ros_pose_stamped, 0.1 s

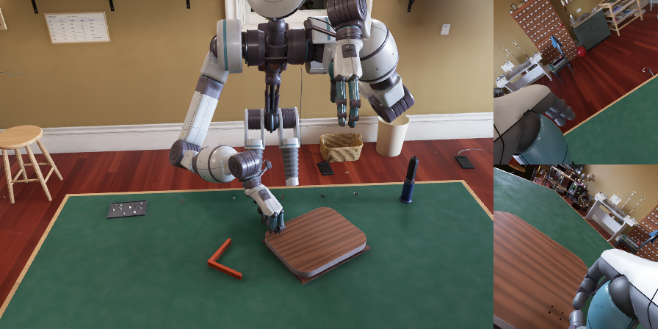R 706 -58 835, 8 5 -100, 85 51 9, 0, tips 25 44 134, 28 68 136, 8 56 79. L 810 108 1339, 0 0 -100, -100 0 0, 119, tips 21 14 152, 30 -130 154, 6 -130 154. Base. Camera 1793 -144 1795, -85 0 -53, 2 100 -3
right_pose: {position: {x: 0.7064, y: -0.0584, z: 0.8353}, orientation: {x: 0.491, y: 0.870, z: 0.040, w: 0.021}}
right_gripper: {position: 0.0000}
right_thumb: {thumb_x: 0.0245, thumb_y: 0.0441, thumb_z: 0.1335}
right_index: {index_x: 0.0277, index_y: 0.0683, index_z: 0.1358}
right_middle: {middle_x: 0.0085, middle_y: 0.0562, middle_z: 0.0789}
left_pose: {position: {x: 0.8097, y: 0.1085, z: 1.3391}, orientation: {x: 0.707, y: -0.707, z: 0.000, w: 0.001}}
left_gripper: {position: 0.1190}
left_thumb: {thumb_x: 0.0214, thumb_y: 0.0135, thumb_z: 0.1519}
left_index: {index_x: 0.0299, index_y: -0.1296, index_z: 0.1536}
left_middle: {middle_x: 0.0058, middle_y: -0.1301, middle_z: 0.1545}
base: {forward: 0.0000, left: 0.0000, turn_left: 0.000}

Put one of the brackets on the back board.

right_pose: {position: {x: 0.7049, y: -0.0496, z: 0.8333}, orientation: {x: 0.492, y: 0.870, z: 0.040, w: 0.021}}
right_thumb: {thumb_x: 0.0252, thumb_y: 0.0483, thumb_z: 0.1313}
right_index: {index_x: 0.0283, index_y: 0.0642, index_z: 0.1337}
right_middle: {middle_x: 0.0085, middle_y: 0.0556, middle_z: 0.0788}
left_pose: {position: {x: 0.8097, y: 0.1086, z: 1.3391}, orientation: {x: 0.707, y: -0.707, z: 0.000, w: 0.001}}
